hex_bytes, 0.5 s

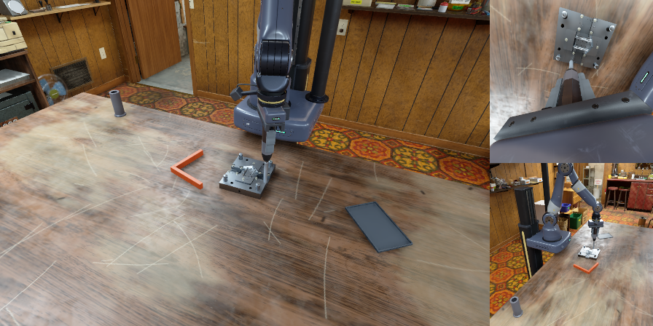R 68 406 626, 1 100 1, -15 -1 99, 29. Base. Camera 1318, 1 60 80, 100 -2 0

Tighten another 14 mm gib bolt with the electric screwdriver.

7FC7F37CD800800800FFF800800800
